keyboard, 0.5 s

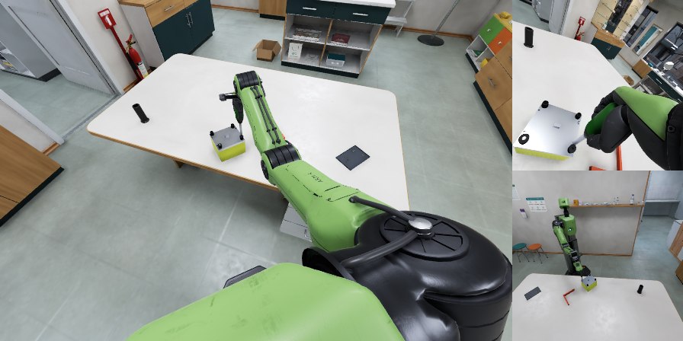R -72 522 639, -2 100 -1, -25 0 97, 28, tips 16 24 124, 24 66 125, 6 67 126, -10 43 56. Base. Head -22 56. Camera 1505, 0 83 56, 100 0 0

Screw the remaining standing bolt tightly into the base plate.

> r26 w2 k1 x15
